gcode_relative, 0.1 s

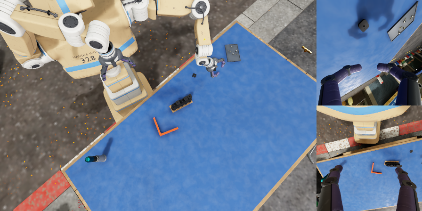R 279 54 467, 0 0 -100, 0 100 0, 126, tips 0 -74 146, 0 74 147. L 383 658 98, 30 64 -71, -44 75 49, 33, tips 0 25 130, 0 -24 131. Base. Camera 692 79 1136, -27 8 -96, 46 89 -5

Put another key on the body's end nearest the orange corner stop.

T2 G91 G1 X-3.0 Y16.7 Z-9.2 A-1.6 B-5.9 C4.7 S33.5
